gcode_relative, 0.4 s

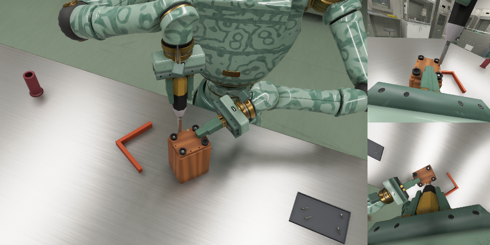R 475 -125 296, 13 5 -99, 38 -92 1, 33. L 472 -70 157, 57 -79 -21, -81 -58 -2, 0. Base. Camera 1066 -32 933, -62 -9 -78, -14 99 0

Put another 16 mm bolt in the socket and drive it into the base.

T1 G91 G1 X0.4 Y-0.2 Z-6.5 A0.0 B0.0 C0.0 S0.0
